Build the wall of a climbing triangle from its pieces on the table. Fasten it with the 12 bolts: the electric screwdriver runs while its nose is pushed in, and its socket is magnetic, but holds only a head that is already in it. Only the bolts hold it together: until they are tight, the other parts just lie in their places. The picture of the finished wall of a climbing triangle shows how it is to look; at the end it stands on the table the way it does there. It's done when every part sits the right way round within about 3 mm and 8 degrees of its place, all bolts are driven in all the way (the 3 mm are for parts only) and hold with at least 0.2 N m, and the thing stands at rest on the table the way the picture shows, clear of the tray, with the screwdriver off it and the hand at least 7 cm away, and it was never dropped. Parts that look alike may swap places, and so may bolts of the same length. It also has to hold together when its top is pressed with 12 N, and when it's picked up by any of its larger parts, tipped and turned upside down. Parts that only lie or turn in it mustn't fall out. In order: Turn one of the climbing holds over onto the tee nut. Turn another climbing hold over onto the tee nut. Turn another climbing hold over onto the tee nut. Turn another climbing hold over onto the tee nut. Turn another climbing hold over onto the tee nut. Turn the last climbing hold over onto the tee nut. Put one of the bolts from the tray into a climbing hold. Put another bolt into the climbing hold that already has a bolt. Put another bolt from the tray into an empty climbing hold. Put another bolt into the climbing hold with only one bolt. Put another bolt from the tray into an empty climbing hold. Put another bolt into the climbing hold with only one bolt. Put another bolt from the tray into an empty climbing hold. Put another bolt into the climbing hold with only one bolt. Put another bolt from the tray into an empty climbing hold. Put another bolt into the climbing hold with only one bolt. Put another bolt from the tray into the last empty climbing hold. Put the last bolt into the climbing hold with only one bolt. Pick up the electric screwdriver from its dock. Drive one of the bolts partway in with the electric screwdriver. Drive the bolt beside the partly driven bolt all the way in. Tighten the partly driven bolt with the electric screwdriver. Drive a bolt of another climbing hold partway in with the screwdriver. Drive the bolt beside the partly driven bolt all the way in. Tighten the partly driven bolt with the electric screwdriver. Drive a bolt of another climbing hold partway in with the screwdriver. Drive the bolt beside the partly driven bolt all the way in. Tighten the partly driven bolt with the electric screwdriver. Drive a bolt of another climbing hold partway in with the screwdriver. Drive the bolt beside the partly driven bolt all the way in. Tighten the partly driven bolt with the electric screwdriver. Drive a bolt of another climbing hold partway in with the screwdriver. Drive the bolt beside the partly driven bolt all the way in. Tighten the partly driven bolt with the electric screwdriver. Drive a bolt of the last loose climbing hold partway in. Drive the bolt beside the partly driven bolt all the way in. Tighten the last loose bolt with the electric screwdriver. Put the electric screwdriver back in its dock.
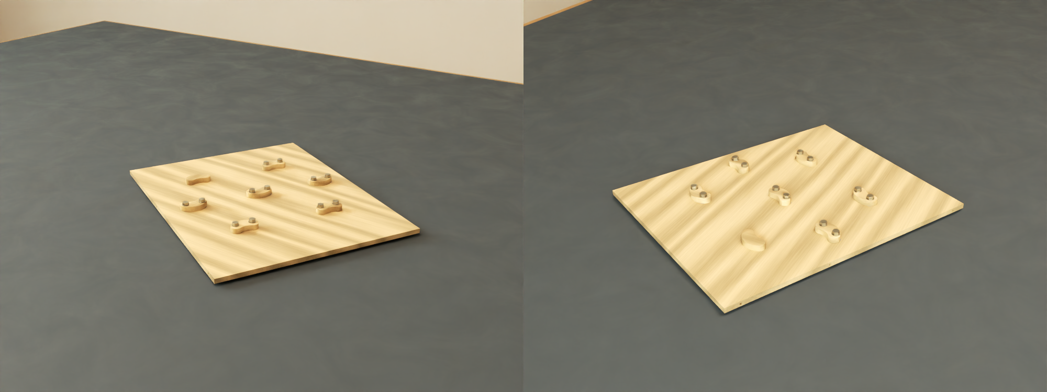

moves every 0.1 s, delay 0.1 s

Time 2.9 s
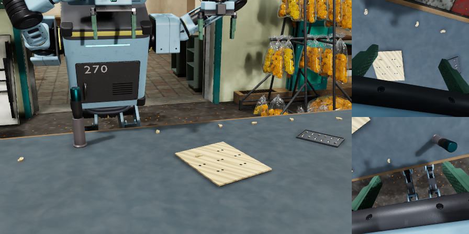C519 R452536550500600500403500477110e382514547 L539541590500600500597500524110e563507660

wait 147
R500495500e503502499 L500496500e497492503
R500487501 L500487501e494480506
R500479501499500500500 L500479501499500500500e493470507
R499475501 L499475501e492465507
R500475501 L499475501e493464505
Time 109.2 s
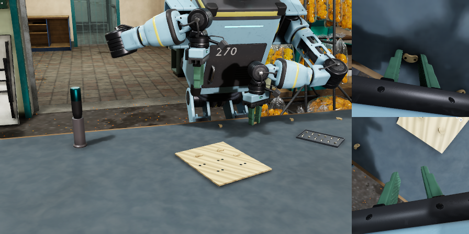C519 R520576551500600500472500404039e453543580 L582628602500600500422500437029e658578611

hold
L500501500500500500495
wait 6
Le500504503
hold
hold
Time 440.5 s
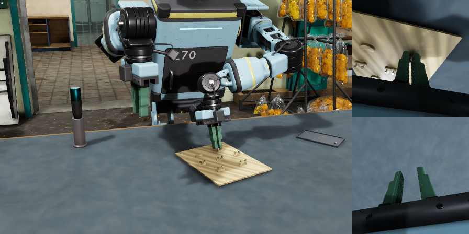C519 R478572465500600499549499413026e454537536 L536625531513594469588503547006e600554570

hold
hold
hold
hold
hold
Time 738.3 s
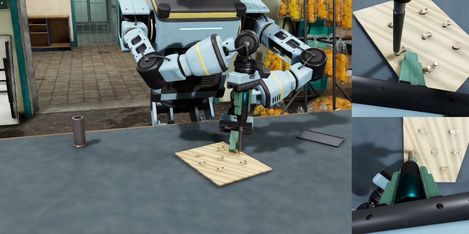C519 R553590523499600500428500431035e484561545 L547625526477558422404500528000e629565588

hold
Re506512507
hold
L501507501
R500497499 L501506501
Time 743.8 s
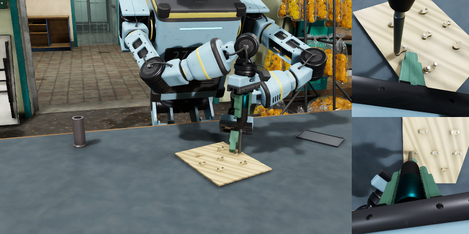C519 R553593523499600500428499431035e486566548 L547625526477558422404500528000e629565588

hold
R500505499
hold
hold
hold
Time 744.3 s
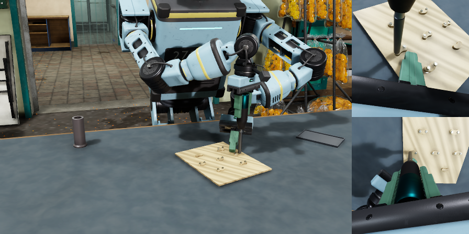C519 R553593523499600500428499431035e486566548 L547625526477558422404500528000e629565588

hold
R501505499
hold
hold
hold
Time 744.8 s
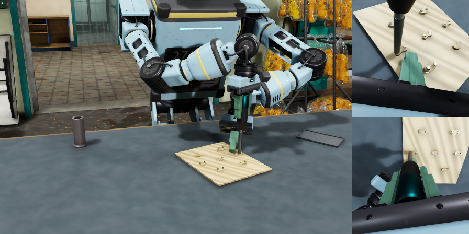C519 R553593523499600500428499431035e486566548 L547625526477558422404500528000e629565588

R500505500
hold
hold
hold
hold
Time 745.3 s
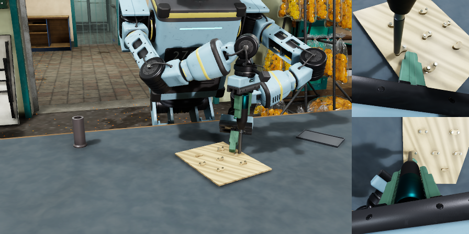C519 R553593523499600500428499431035e486566548 L547625526477558422404500528000e629565588

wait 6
R500502499
R500498500
R500493500e499494497
R500489499e498489494
R498486498
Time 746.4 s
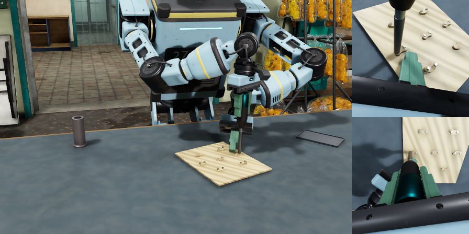C519 R553590523500600500428500431035e486564547 L547625526477558422404500528000e629564588

R495491497e495492494
R493496495
R491500494501500500500e489496495
R493501496
R497501497e493495497
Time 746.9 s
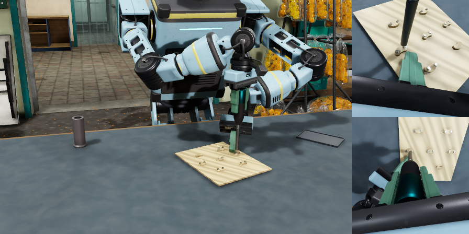C519 R549588521500600501428500431035e482561544 L547625526477558422404500528000e629565588

hold
R500500499
hold
L500507501
hold
L501506502
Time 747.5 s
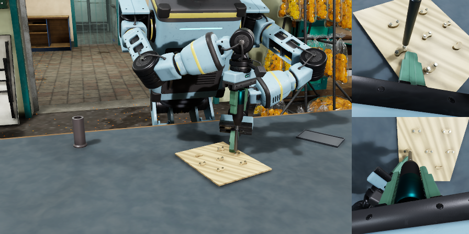C519 R549589521500600501428500431035e481560544 L547625526477558421404500528000e629565588

R501502500
R501504500
R500505500
R500505500
R500505500
R500505499
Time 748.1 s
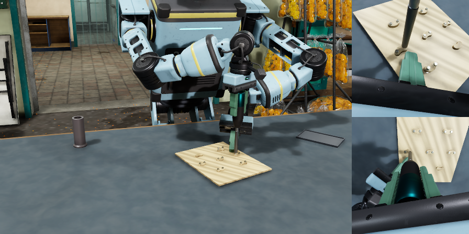C519 R549591521500600501428500431035e481561544 L547625526477558422404500528000e629565588

R500506499
R500505499
L500507500
hold
R500505500
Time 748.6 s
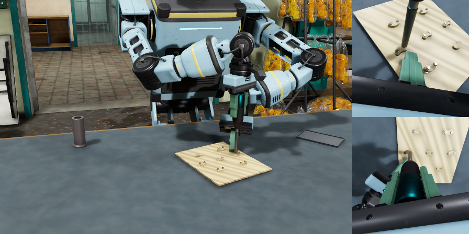C519 R549592521499600500428500431035e481562544 L547625526477558421404500528000e629565588

L501506501
hold
hold
R500504499
R500505499
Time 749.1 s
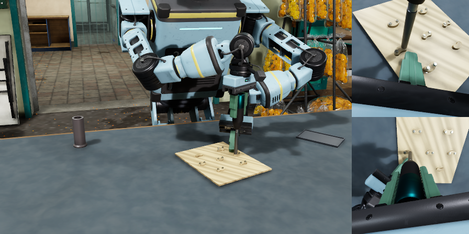C519 R549592521499600500428500431035e480562544 L547625526477558422404500528000e629565588

hold
hold
hold
R500505500
hold
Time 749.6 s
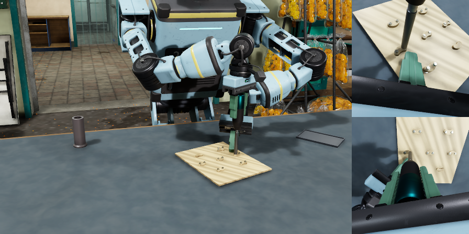C519 R549592521499600501428500431035e480562544 L547625526477558422404500528000e629565588

hold
hold
hold
R500505499
hold
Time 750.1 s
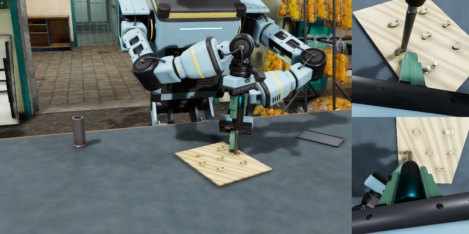C519 R549593521499600500428500431035e480562544 L547625526477558422404500528000e629565588

hold
hold
R500505500
hold
hold
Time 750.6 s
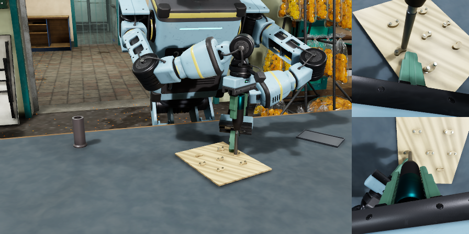C519 R549593521499600500428500431035e480562544 L547625526477558422404500528000e629565588

hold
hold
hold
hold
hold
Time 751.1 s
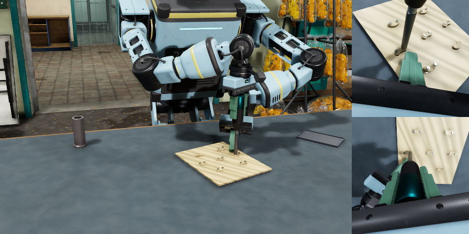C519 R549593521499600500428500430035e480562544 L547625526477558422404500528000e629565588

Re510520512
hold
hold
R500504499
hold
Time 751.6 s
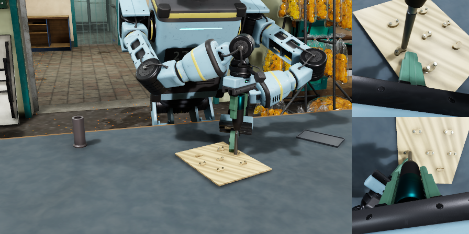C519 R549593521499600500428500431035e483567547 L547625526477558422404500528000e629565588

hold
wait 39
R500502499
R500499499
R500495500e497494496
R500491500e495489494
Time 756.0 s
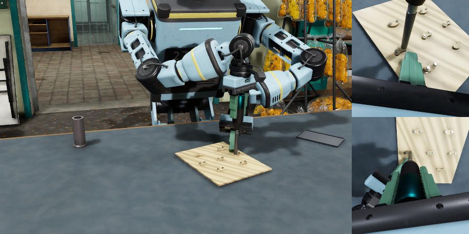C519 R549592521499600501428500431035e483566546 L547625526477558422404500528000e629565588

R499484501e495486493 L501507501
R497482503e494485493
R493483505e489486492 L501506501
R489483506e485486491 L501506501
R487488509e482490492 L501507501
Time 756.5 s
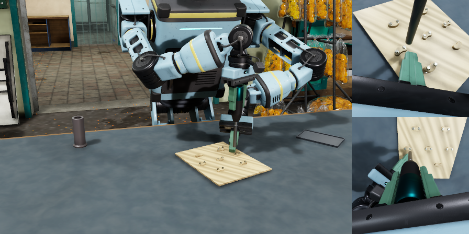C519 R548585522500600501428500431035e480560543 L547625526477558422404500528000e629565588

R486494511e481494494
R486502511e480497496
R487508509e480498496
R490511507e483499497
R493510505e487499498
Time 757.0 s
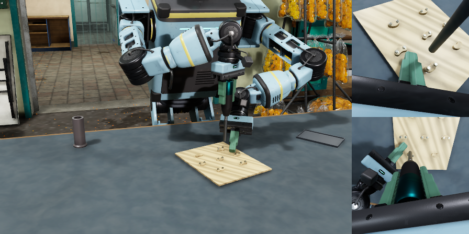C519 R540585528500600501428500431035e468556540 L547625526477557421404500528000e629565588

R497506503 L501506501
Re495495498
R500500501
hold
hold
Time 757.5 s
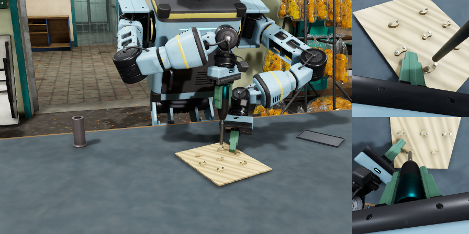C519 R538587530500600501428500431035e466555539 L547625526477558422404500528000e629565588

hold
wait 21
R502502501
R504504503
R504504505
R504503504
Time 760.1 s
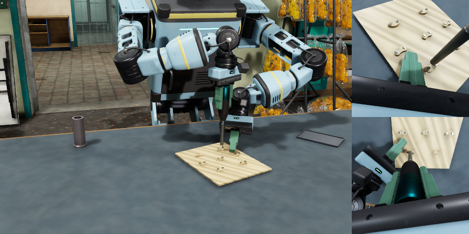C519 R539588531499600501428500431035e466556539 L547625526477558422404500528000e629565588

R503502503
hold
R501501500
R500502500
R500503500
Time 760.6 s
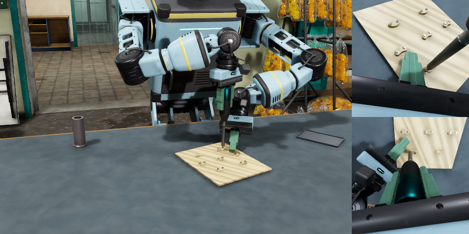C519 R540590532499600501428500431035e467557540 L547625526477558422404500528000e629565588

R500502499
R500502499
R500501500
hold
hold
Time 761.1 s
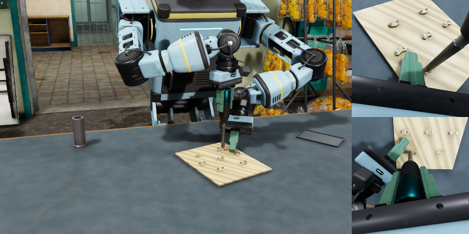C519 R540591532500600501428500431035e467557540 L547625526477558422404500528000e629565588

hold
hold
Re505515506
hold
hold
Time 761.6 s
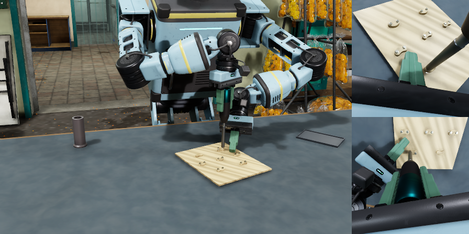C519 R540591532500600501428500431035e468561541 L547625526477558422404500528000e629565588

hold
R500500500
hold
R499499500
R500499500
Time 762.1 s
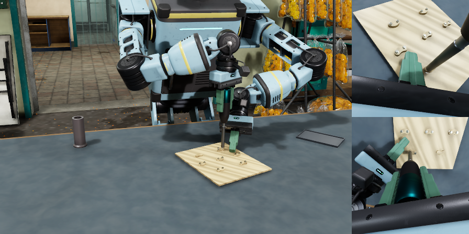C519 R540591532499600501428500431035e468561541 L547625526477558422404500528000e629565588

hold
hold
hold
Re501505502
hold
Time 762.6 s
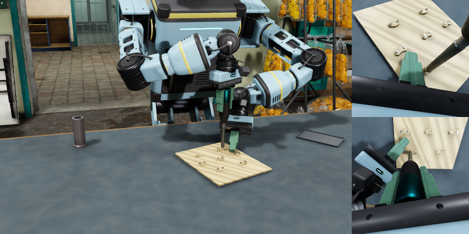C519 R540591532500600501428500431035e468562542 L547625526477558422404500528000e629565588

hold
R500500499
R500502499
R500504500
R500505500
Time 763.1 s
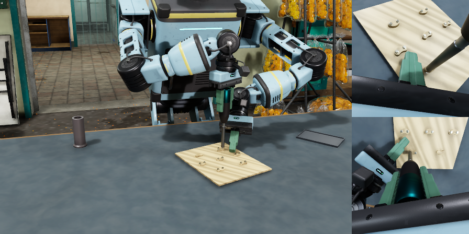C519 R540591532500600501428500431035e469562542 L547625526477558422404500528000e629565588

hold
hold
hold
R499504499500500500500
hold
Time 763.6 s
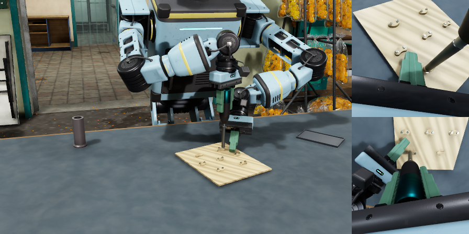C519 R540591532500600500428500431035e468563542 L547625526477558422404500528000e629565588

hold
hold
R500504500
hold
hold
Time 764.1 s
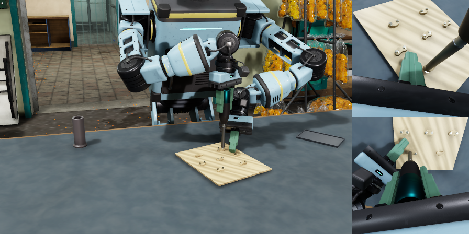C519 R540591532500600500428500431035e468563542 L547625526477558422404500528000e629565588

hold
hold
hold
R500505500
hold
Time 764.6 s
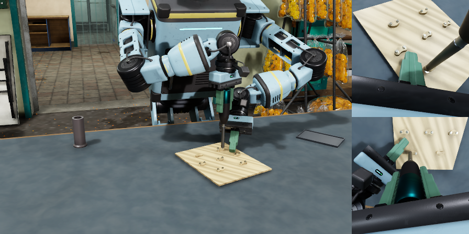C519 R540592532500600500428500431035e468563542 L547625526477558422404500528000e629565588

Re506518509
hold
hold
R500501500
R501498500
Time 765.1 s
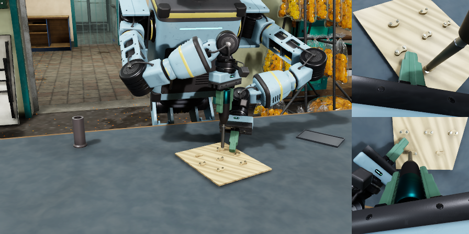C519 R540591532500600500428500431035e470567544 L547625526477558422404500528000e629565588

R501498500
hold
hold
hold
hold
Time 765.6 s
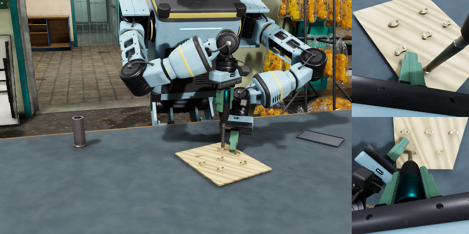C519 R540591532500600500428500431035e470567544 L547625526477558422404500528000e629565588

hold
Re498497498
hold
hold
hold
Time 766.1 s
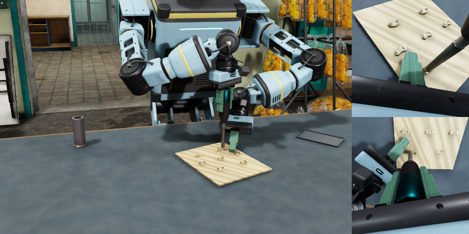C519 R540591532500600501428500431035e470566543 L547625526477558422404500528000e629565588

R500499500
hold
hold
hold
R500499500
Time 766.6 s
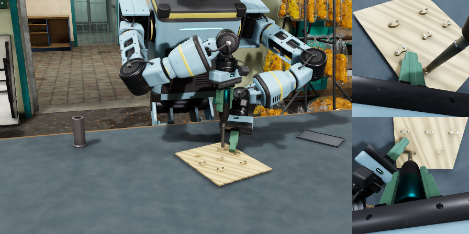C519 R540591532500600501428500431035e470566543 L547625526477558422404500528000e629565588

hold
hold
hold
hold
hold
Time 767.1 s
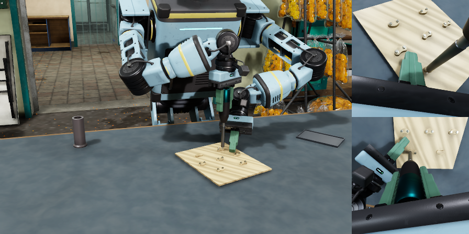C519 R540591532500600501428500431035e470566543 L547625526477558422404500528000e629565588

R500500500
R500502500
R500504499
R500505499
R500506499
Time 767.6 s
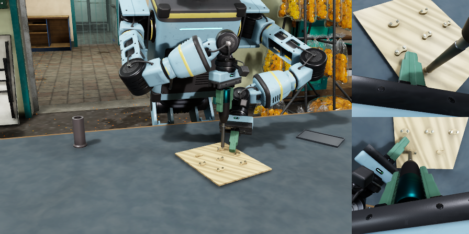C519 R540591532500600501428501431035e470566543 L547625526477558422404500528000e629565588

hold
hold
hold
hold
hold
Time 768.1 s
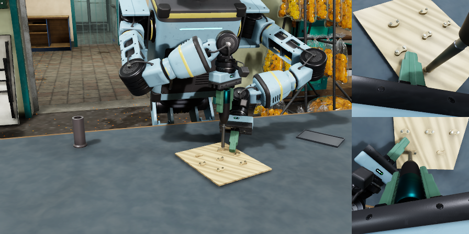C519 R540592532500600500428501431035e470566543 L547625526477558422404500528000e629565588

R499505500
hold
hold
hold
hold
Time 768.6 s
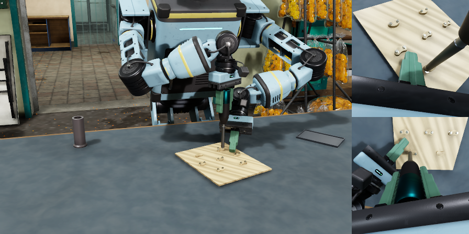C519 R540592532500600500428500431035e469566543 L547625526477558422404500528000e629565588

hold
hold
hold
hold
hold
